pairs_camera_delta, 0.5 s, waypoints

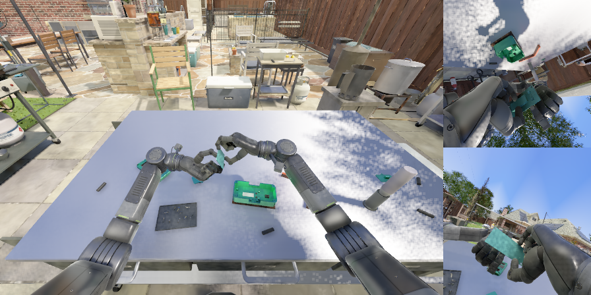R -7 23 585, -84 42 35, -53 -78 -33, 20, tips 17 22 106, 17 70 108, 6 44 70, -10 40 62, -21 39 56. L -1 36 553, 83 -42 -36, -53 -78 -33, 6, tips 18 -32 107, 18 -60 108, 6 -45 63, -10 -43 56, -22 -42 51. Base. Head 0 37. Camera 608, 0 -76 -66

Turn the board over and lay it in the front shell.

R: position x=-1 y=+0 z=+0 grip=-15 thumb thumb_x=+1 thumb_y=+3 thumb_z=-1 index index_x=+1 index_y=-5 index_z=-1 middle middle_x=+0 middle_y=+1 middle_z=-5 ring ring_x=-1 ring_y=+1 ring_z=-4 little little_x=+0 little_y=+1 little_z=-3 | L: position x=+0 y=+0 z=+0 grip=+13 thumb thumb_x=-1 thumb_y=+8 thumb_z=+0 index index_x=-2 index_y=-12 index_z=+0 middle middle_x=+0 middle_y=+1 middle_z=+7 ring ring_x=+0 ring_y=+1 ring_z=+4 little little_x=+1 little_y=+3 little_z=+3 | base forward=+0 left=+0 turn_left=+0.0
